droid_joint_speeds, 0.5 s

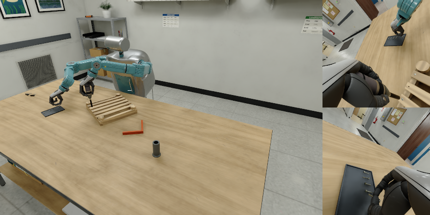R joints 108 33 -94 83 44 -83 103, 730 -243 26, 19 3 -98, 70 -71 11, 0, tips 18 39 106, 20 51 108, 7 45 63. L joints 125 28 -86 72 96 -73 3, 673 114 187, -4 8 -100, -73 68 9, 25, tips 20 -27 123, 23 -68 124, 6 -67 124. Torso joints 106. Base. Camera 1487 1180 761, -75 -45 -49, -50 87 -2

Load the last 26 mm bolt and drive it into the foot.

[0.04, 0.32, 0.00, 0.46, -0.09, 0.27, -0.32, 1.00, 0.000, 0.000, 0.000, 0.000, 0.000, 0.000, 0.000, 0.000, 0.000, 0.10, -0.05, 0.00, -0.12, 0.08, -0.08, -0.05, 0.90, 0.000, 0.000, 0.000, 0.000, 0.000, 0.000, 0.001, 0.000, -0.002, 0.000, 0.000, 0.000, 0.000]
